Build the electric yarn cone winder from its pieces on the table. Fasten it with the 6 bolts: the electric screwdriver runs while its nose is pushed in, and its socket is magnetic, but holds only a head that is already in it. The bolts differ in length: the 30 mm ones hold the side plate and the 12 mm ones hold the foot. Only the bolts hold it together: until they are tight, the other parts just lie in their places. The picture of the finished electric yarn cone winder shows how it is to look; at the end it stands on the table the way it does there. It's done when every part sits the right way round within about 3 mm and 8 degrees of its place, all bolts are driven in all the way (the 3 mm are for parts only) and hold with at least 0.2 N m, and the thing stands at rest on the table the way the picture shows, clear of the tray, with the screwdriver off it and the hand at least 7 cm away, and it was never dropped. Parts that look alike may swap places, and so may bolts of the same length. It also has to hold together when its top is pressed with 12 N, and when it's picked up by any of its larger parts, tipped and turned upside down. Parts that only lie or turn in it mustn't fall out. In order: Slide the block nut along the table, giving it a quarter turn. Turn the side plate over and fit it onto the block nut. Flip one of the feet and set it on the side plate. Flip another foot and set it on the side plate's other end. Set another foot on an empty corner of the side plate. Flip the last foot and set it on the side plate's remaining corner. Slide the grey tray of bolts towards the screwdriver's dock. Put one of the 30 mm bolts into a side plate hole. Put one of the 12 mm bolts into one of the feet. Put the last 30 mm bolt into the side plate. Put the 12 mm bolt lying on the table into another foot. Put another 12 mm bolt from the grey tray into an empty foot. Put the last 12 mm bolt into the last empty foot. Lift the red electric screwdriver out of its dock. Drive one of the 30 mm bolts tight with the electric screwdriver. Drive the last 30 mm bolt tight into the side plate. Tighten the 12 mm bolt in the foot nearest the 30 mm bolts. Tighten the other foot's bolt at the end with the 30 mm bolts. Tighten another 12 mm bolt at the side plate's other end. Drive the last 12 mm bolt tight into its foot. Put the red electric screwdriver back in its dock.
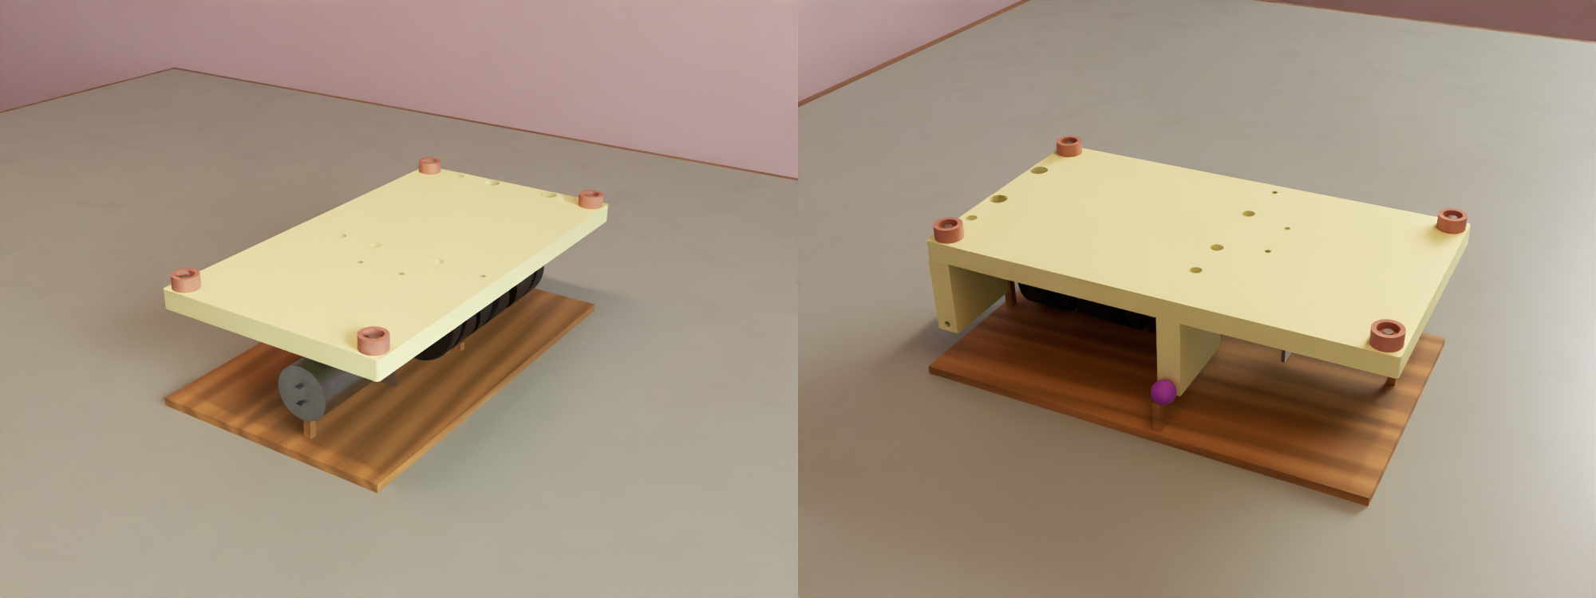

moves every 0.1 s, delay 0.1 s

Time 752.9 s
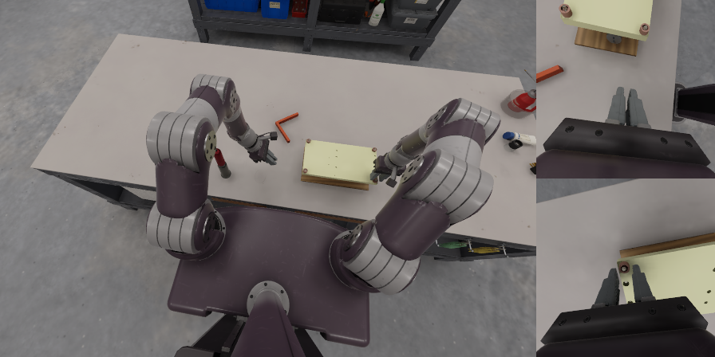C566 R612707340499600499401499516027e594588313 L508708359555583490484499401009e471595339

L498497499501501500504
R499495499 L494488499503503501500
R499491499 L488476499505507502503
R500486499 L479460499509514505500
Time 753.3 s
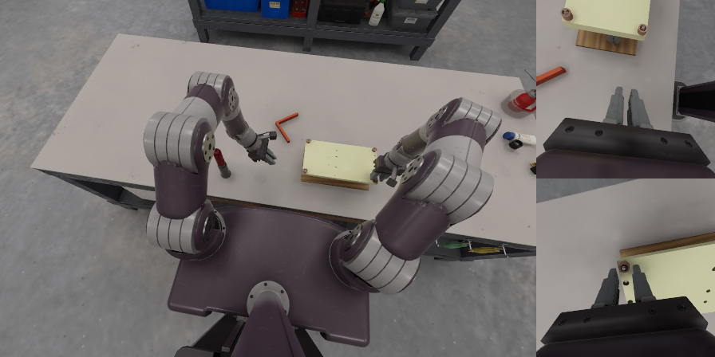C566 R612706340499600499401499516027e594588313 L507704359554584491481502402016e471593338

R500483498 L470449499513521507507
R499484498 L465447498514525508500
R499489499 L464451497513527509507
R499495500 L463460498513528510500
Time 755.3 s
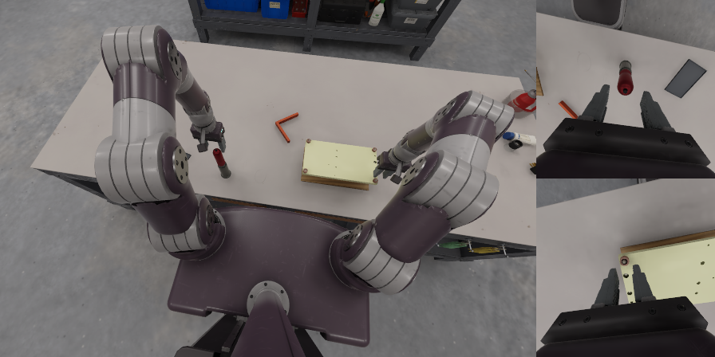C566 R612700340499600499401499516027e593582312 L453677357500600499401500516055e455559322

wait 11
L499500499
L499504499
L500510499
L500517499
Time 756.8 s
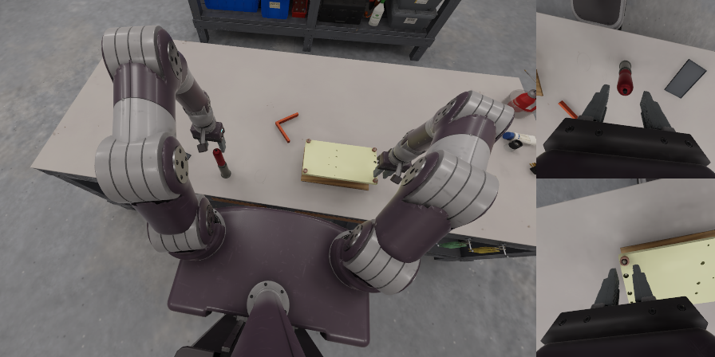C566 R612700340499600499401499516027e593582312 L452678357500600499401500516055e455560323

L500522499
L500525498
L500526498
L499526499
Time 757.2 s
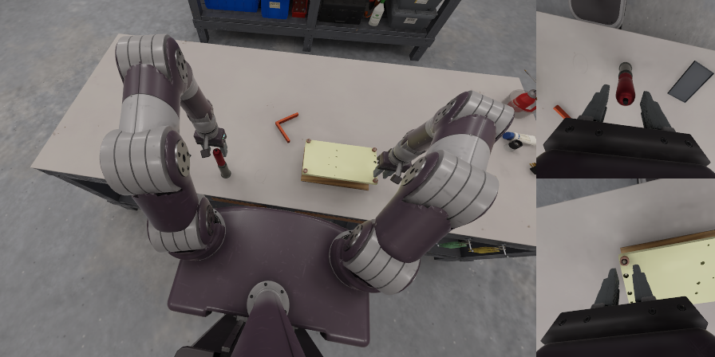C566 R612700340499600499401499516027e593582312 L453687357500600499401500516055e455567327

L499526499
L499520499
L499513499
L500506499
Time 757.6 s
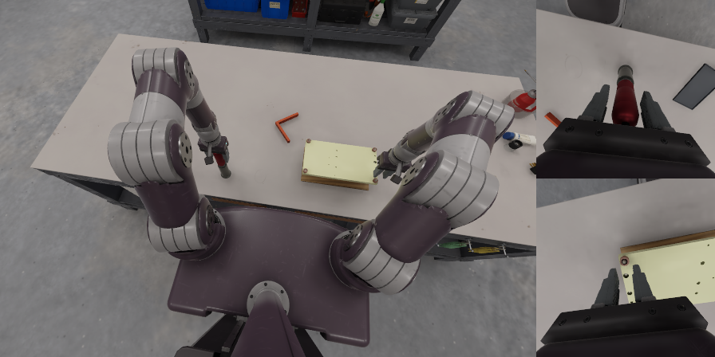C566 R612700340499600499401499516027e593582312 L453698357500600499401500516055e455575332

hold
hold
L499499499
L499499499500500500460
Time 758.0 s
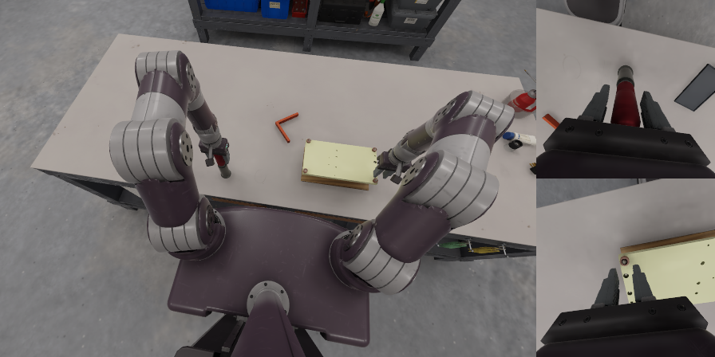C566 R612700340499600499401499516027e593582312 L453699357500600499401500516055e455577333

L499499499500500500460
L500499499500500500460
L499500499500500500490
L499500499500500500490
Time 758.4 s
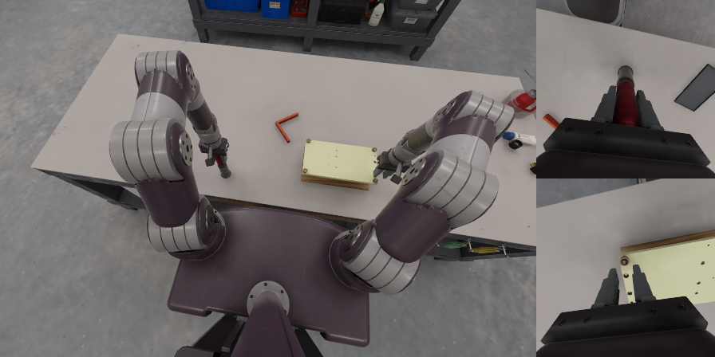C566 R612700340499600499401499516027e593582312 L453699357500600499401500516034e454576333

L499500499500500500490
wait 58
L499497499
L499493499
L500484499
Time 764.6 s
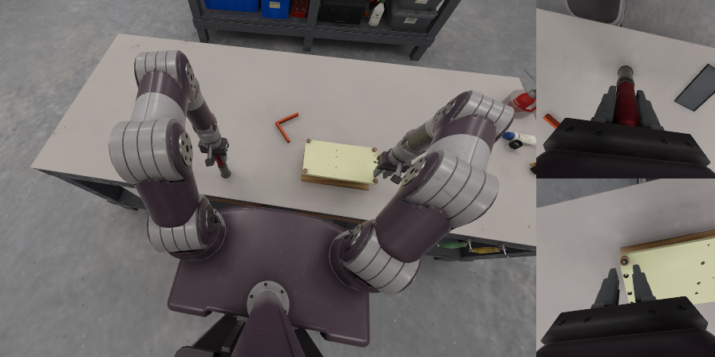C566 R612700340499600499401499516027e593582312 L453699356500600499401500516034e454576332

L500475500
L500469500
L500467500
L500467499
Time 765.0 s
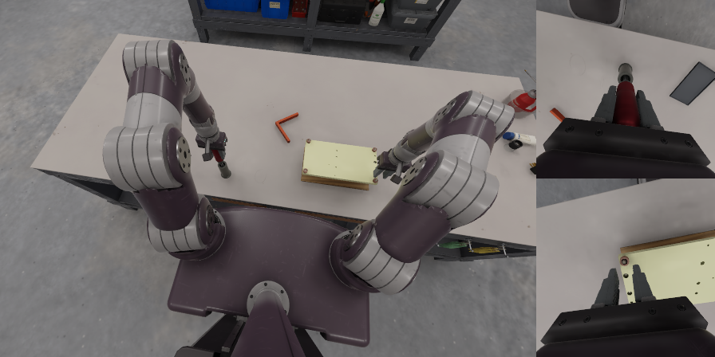C566 R612700340499600499401499516027e593582312 L453689357500600499401500516034e455569329

L500467499
L500467499
L500467499
L499468499
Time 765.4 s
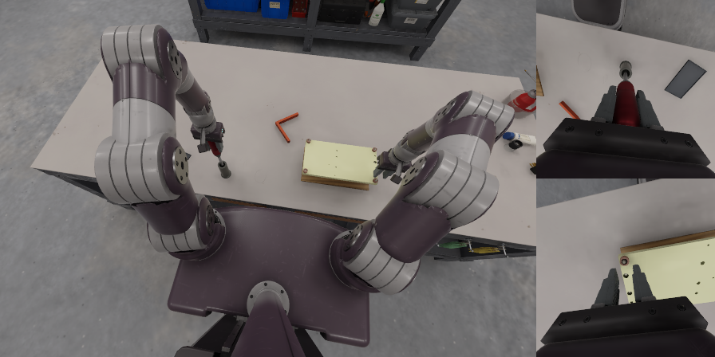C566 R612700340499600499401499516027e593582312 L453675357500600499401500516034e456559322

L499469499
L499476500
L500487500
hold
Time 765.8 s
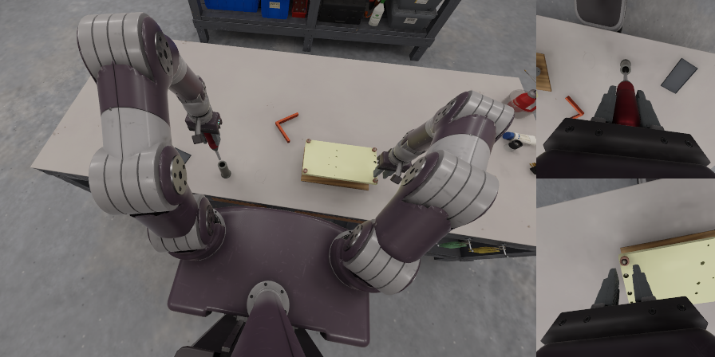C566 R612700340499600499401499516027e593582312 L453664357500600499401500516034e456552315

hold
hold
hold
hold
B500495500
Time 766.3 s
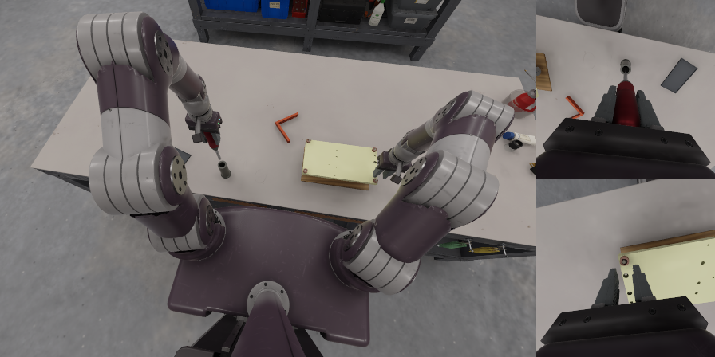C566 R612700340499600499401499516027e593582312 L453664357500600499401500516034e456551315

B500487500
B500476500
B500466500
B500457500
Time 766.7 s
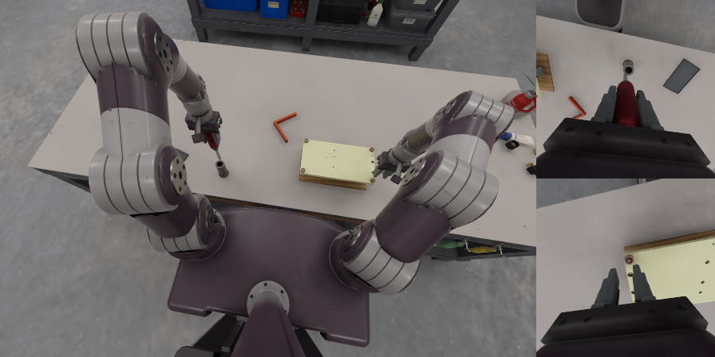C566 R613699340500600499401500516027e597582311 L454665357501600499401501516034e461551314

B500449500
B500442501
B500436501
B500432500
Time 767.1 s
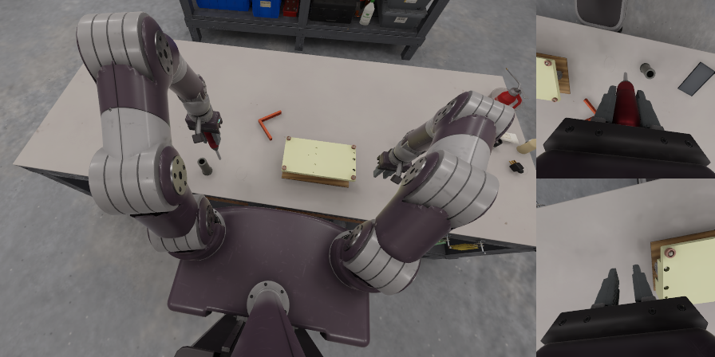C566 R613700340499600499401499516027e593582312 L453664357500600499401500516034e457551315

B500430500
B500430500
B500431500
B500434500
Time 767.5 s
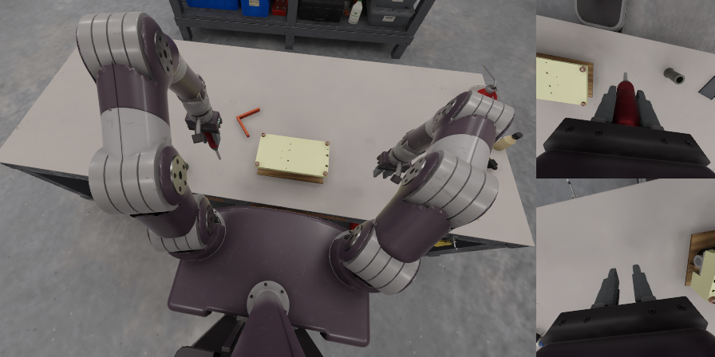C566 R612700340499600499401499516027e596582311 L453664357500600499401500516034e459551315

B500438501
B500444501
B500451500
B500460500
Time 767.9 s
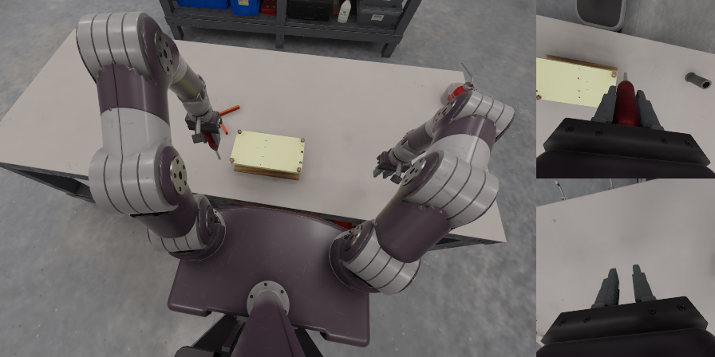C566 R612700340499600499401499516027e592582312 L453664357500600499401500516034e455551315

B500469500
B500479500
B500489500
hold
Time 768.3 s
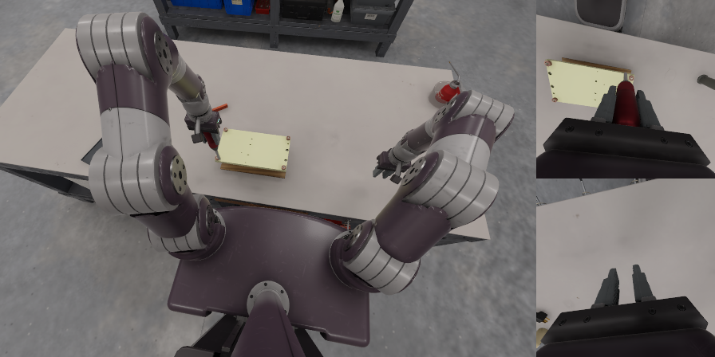C566 R611700340499600499401499516027e591582312 L452664357500600499401500516034e454551315

hold
hold
hold
hold
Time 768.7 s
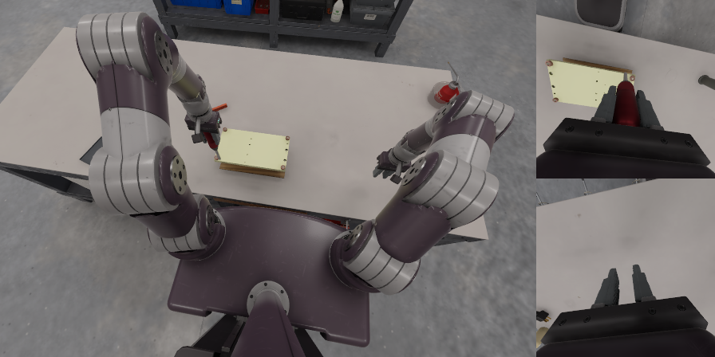C566 R612700340499600499401499516027e593582312 L453664357500600499401500516034e457551315

hold
hold
hold
hold
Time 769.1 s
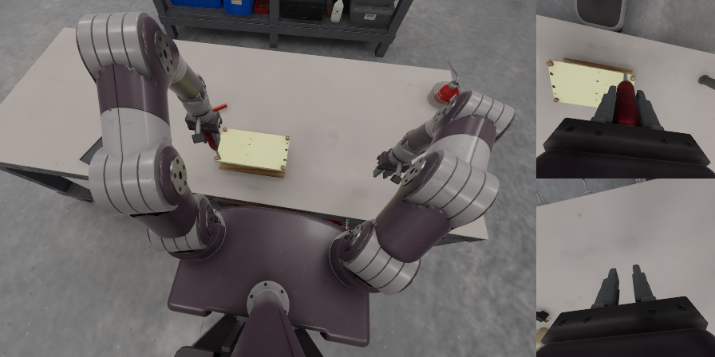C566 R612700340499600499401499516027e593582312 L453664357500600499401500516034e456551315

hold
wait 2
R500495499 L500494499
R500487499e500489500 L500486499e500488501
R499478499e500480501 L499478499e500479502
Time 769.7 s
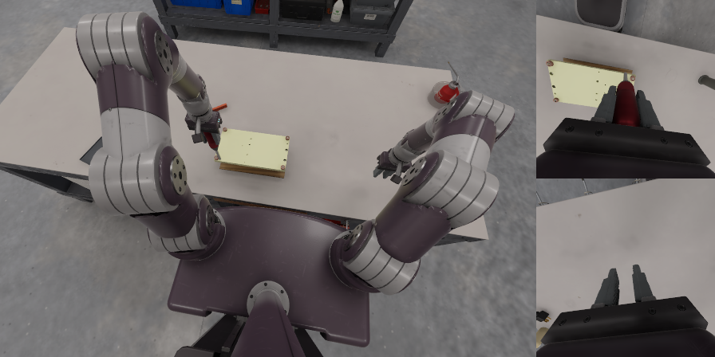C566 R612699340499600499401499516027e593581312 L453664357500600499401500516034e456551315

R500473499e501474502 L499473499e500474503
R499473499 L499472498e500473502
R500473499e500475501 L500472499e500474501
R500477499 L500476499e500478501
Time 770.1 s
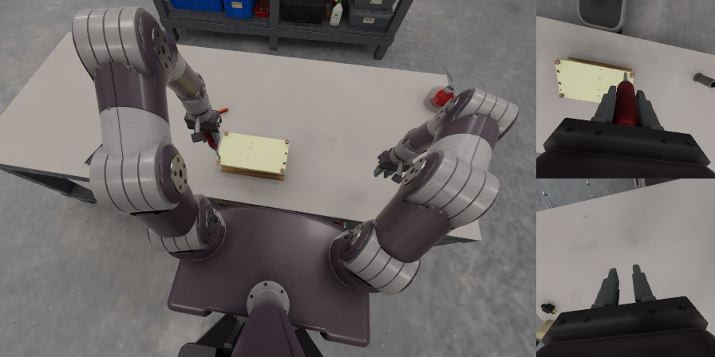C566 R612698340499600499401499516027e593580312 L453663357500600499401500516034e456550315

R500484499 L500483499
hold
hold
hold
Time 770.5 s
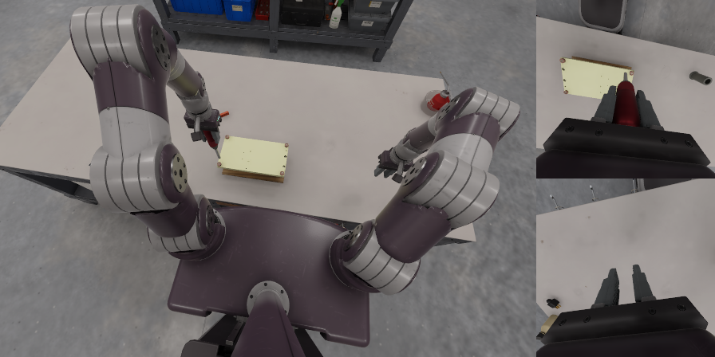C566 R612698340499600499401499516027e593580312 L453662357500600499401500516034e456549315

hold
hold
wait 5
L502499500
L508501501
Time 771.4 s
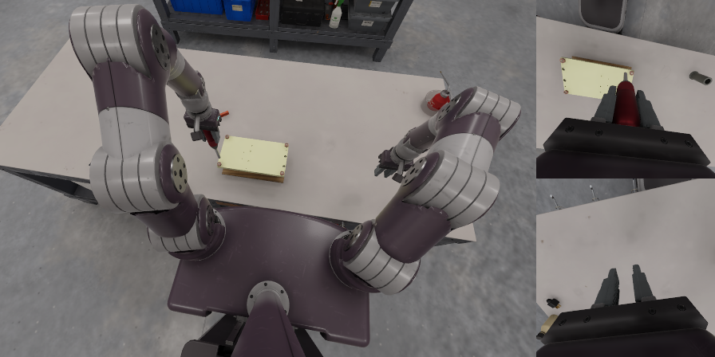C566 R612697340499600499401499516027e593579312 L453662357500600499401500516034e456549314

L518504503
L530508507
L539510510
L545512511
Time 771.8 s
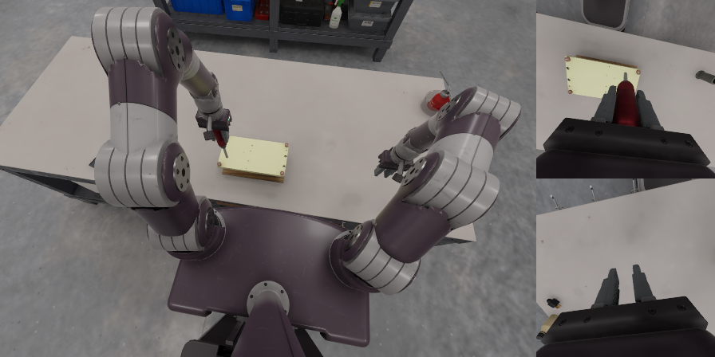C566 R612697340499600499401499516027e593579312 L463665359499600498401500516034e460551317

L547512511
L548512511
L548512511
L547513511
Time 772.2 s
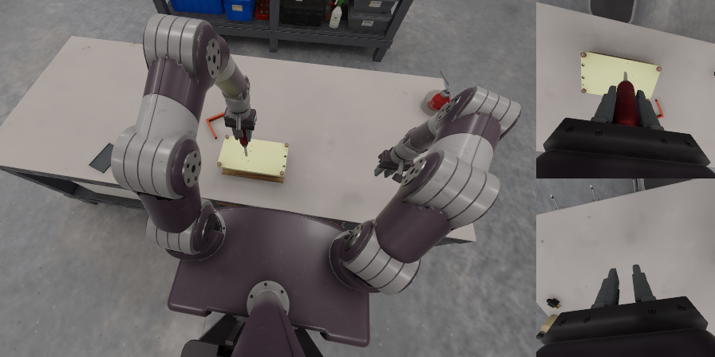C566 R612697340499600499401499516027e592579311 L482671364499600498401499516034e471557323

L547514512
L547513512
L547513512
L547513512
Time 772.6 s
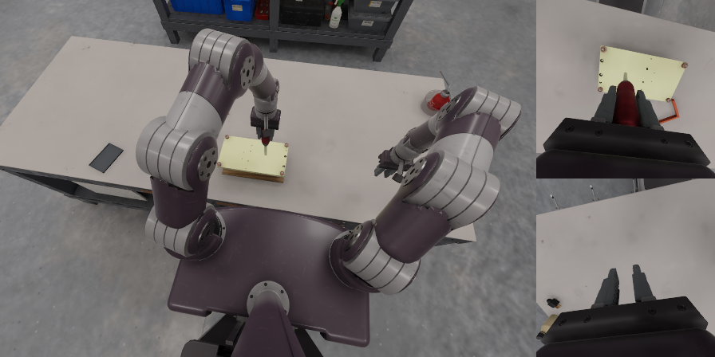C566 R612697340499600499401499516027e592579311 L502677370499600498401499516034e483565328

L544513511
L538515509
L527516506
L513515503
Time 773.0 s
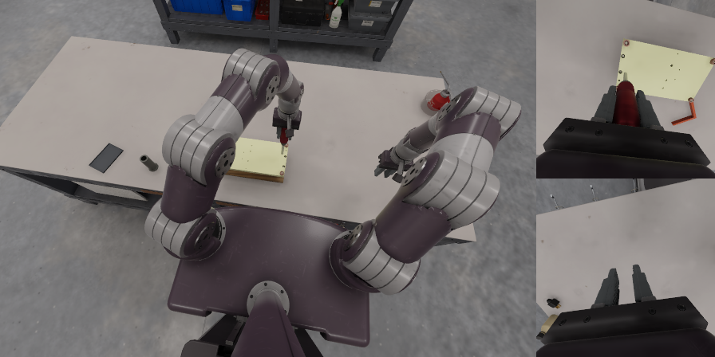C566 R612697340499600499401499516027e592579311 L519684374499600498401499516034e493576331

L503510500
L499504499
hold
hold
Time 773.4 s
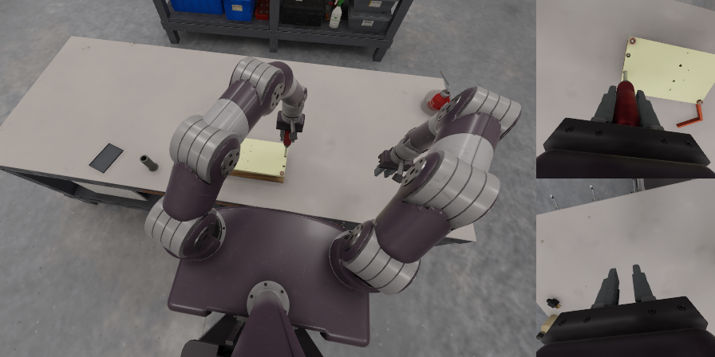C566 R612697340499600499401499516027e592579311 L521688374499600499401500516034e496581332

hold
hold
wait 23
L499500499
L499503500
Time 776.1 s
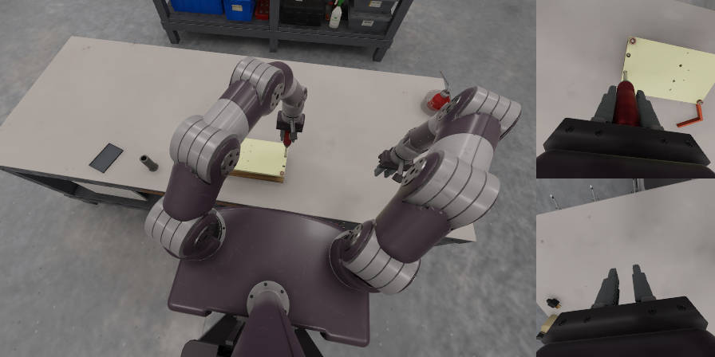C566 R612697340499600499401499516027e592579311 L521688375499600499401500516034e496582332

L500505500499500500500
L500504500
L499503499
L498502499
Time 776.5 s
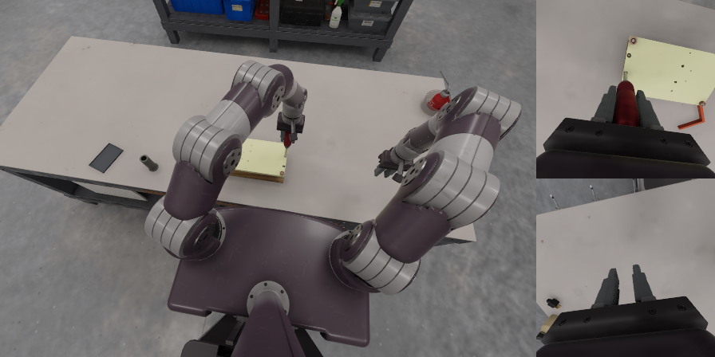C566 R612697340499600499401499516027e592579311 L522691375499600498401500516034e496584333

L498501499
L499501499
hold
hold
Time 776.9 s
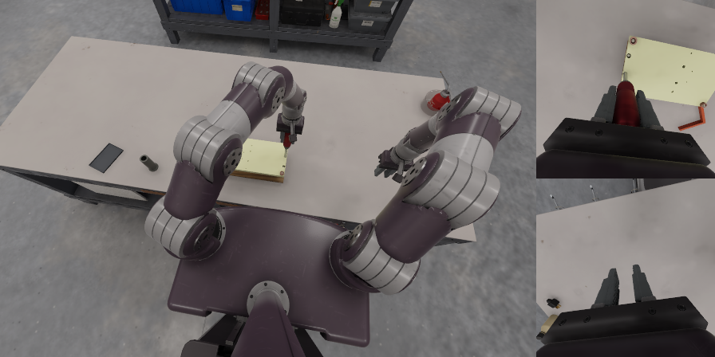C566 R612697340499600499401499516027e592579311 L522692375499600498401500516034e497585334

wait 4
L499499499
L499500499
L499501499
L499501499
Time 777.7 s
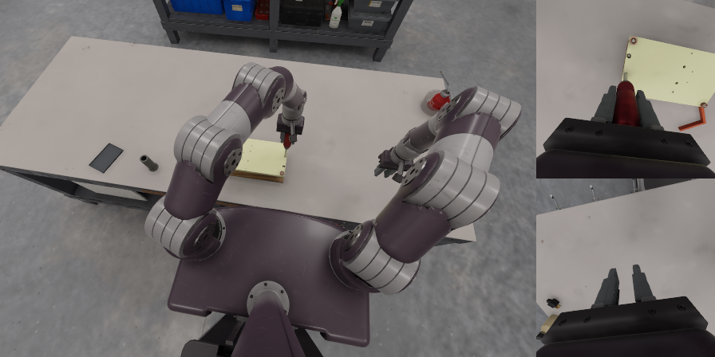C566 R612697340499600499401499516027e592579311 L522693375499600498401500516034e497585334

L499501499
L499502499
hold
L498502499
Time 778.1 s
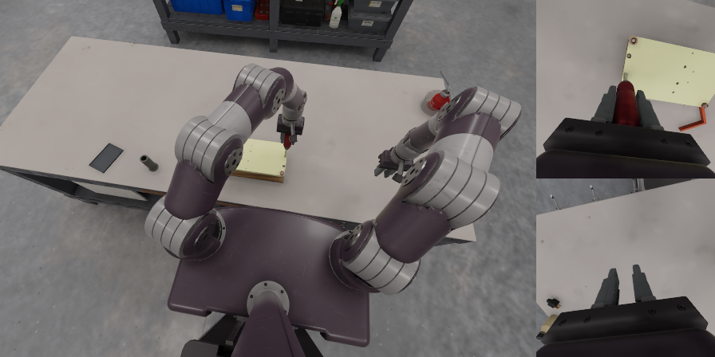C566 R612697340499600499401499516027e592579312 L522693375499600498401499516034e497586334

L498502499
hold
hold
L499502498
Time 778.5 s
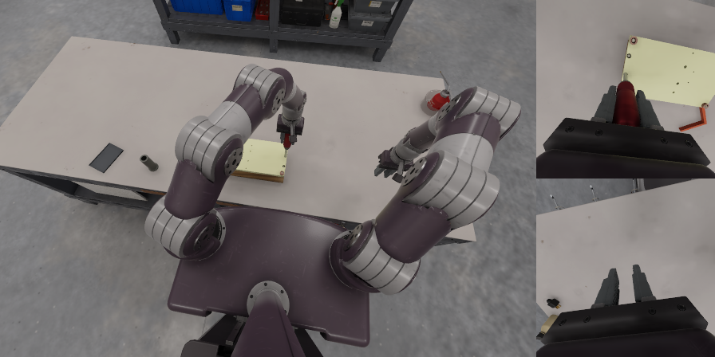C566 R612697340499600499401499516027e592579312 L522694375499600498401500516034e497587334

hold
L498503499
L498502499
hold
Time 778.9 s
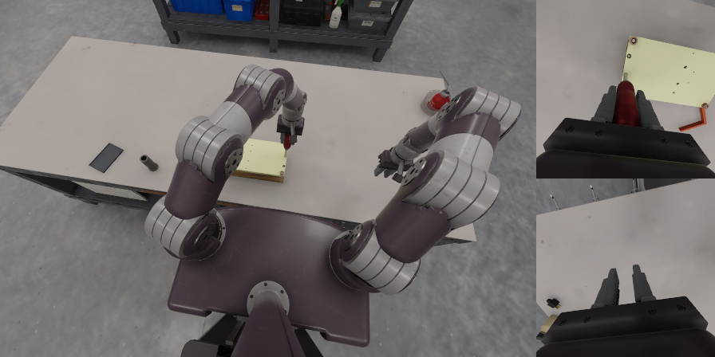C566 R612697340499600499401499516027e592579312 L522694375499600498401499516034e497587334

hold
hold
L499502499
hold
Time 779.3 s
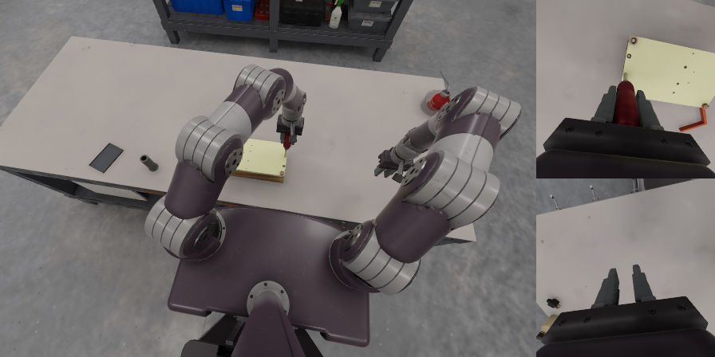C566 R612697340499600499401499516027e592579312 L522694375499600498401500516034e497587334

hold
hold
L498502498
hold
